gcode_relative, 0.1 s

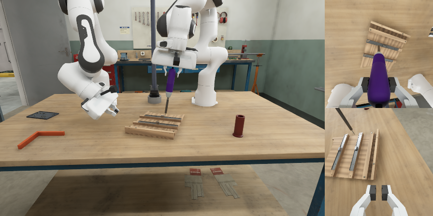R 533 -178 884, 6 75 -66, 96 -23 -18, 10. L 467 84 1042, 0 -15 -99, 0 -99 15, 33. Camera 1343 6 1186, -94 4 -33, 4 100 0

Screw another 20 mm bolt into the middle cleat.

T1 G91 G1 X7.6 Y-19.4 Z-2.4 A-1.6 B1.8 C-2.1 S9.8
T2 G91 G1 X3.4 Y7.1 Z-6.1 A1.9 B0.4 C0.1 S0.1
